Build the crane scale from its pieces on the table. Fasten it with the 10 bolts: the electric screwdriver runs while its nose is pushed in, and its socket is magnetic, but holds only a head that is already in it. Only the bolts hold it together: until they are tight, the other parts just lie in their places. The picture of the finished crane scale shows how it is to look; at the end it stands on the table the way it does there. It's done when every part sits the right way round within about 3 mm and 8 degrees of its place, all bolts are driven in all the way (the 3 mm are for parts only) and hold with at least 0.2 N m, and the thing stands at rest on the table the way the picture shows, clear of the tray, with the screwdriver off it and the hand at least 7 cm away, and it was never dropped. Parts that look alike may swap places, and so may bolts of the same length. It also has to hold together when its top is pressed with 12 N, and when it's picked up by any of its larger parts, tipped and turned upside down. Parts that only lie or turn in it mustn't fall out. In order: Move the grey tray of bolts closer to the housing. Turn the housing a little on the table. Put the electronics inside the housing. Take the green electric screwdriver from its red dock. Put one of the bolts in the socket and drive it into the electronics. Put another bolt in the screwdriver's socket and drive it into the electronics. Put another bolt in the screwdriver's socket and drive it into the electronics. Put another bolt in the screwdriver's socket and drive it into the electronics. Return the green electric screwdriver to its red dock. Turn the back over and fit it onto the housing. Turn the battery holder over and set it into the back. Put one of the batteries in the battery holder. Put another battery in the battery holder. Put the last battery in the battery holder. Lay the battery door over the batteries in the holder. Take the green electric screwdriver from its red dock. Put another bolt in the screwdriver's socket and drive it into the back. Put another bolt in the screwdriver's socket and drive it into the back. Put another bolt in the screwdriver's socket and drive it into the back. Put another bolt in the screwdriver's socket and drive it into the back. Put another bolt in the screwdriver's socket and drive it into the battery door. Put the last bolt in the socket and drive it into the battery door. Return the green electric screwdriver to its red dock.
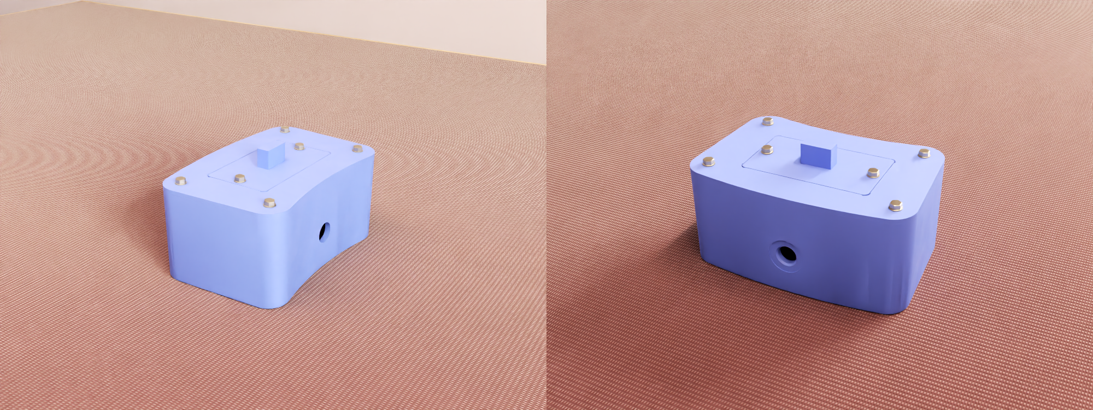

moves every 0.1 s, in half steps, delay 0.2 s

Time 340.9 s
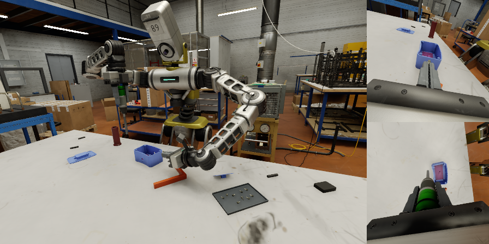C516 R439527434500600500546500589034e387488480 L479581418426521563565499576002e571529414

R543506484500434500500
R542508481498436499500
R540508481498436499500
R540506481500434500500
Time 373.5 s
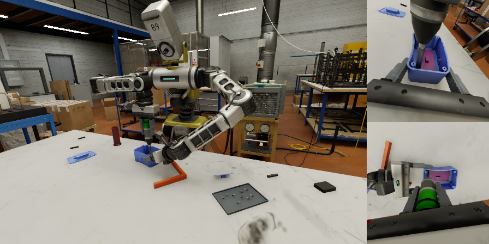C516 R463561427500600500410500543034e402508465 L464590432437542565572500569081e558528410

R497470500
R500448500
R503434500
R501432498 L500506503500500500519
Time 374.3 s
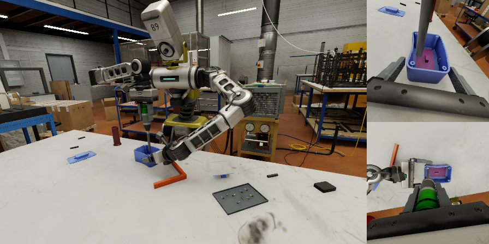C516 R463542427500600500410500543034e402498465 L464591433438542566572500569100e558528410

L514488486
L524478478
L534468469498498499500
L538464461498496496460
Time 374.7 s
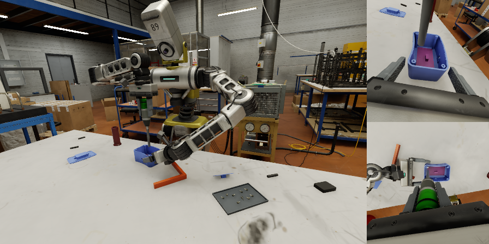C516 R463540427500600500410500543034e403497465 L467588430437542565572500569100e561526410

L546456455495486490460
L551450449493476484460
L557444446489468475460e571426521
L561442444488462471460
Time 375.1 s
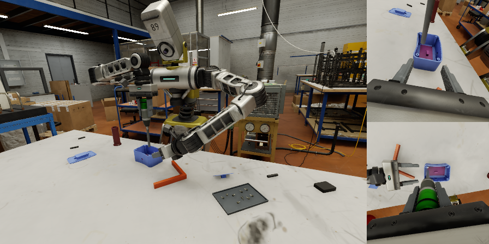C516 R463540427500600500410500543034e403497465 L477579420434549557565498576054e572517412

L564442444486458470485
L568446445486458470500
L569454443486458470500
L571460442488458468500
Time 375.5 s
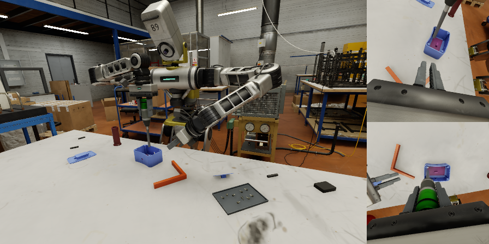C516 R463540427500600500410500543034e403497465 L491566408434568531538495592009e588502420

L572474440490458468500
L573490442493458468500e528506529
L575508443499458467500
L575522446506458465500
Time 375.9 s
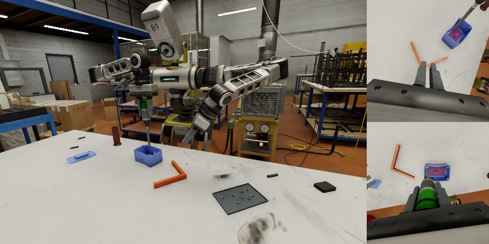C516 R463540427500600500410500543034e403497465 L506560396445584506507498600009e597500429

L575538449509458465500
L574552453510458467500
R500498500 L574562453511456465500
L573568452511456465500
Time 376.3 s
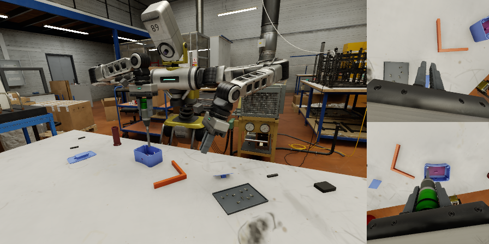C516 R463540427500600500410500543034e403497465 L522568385467594497475495597009e596500429

L571570453510458467500
L573572457509460468500e469514471
Re499496502 L560566467508468475500
L541562477504478483500e474524478
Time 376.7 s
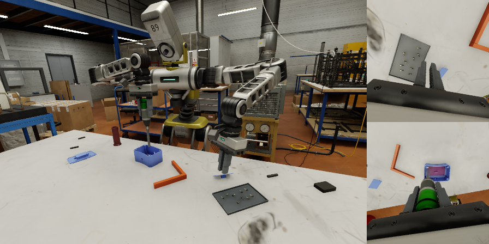C516 R463540427500600500410500543034e403498465 L537583375492600498445497584009e590501422

Re499494502 L522546487501488490500
L511532496e491516492
L501512498
L500508500500500500500
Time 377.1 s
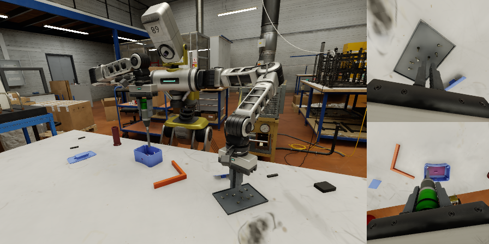C516 R463539426500600500410500543034e403497465 L543593371501600500436500577009e586504419

L498498499
hold
hold
hold
hold
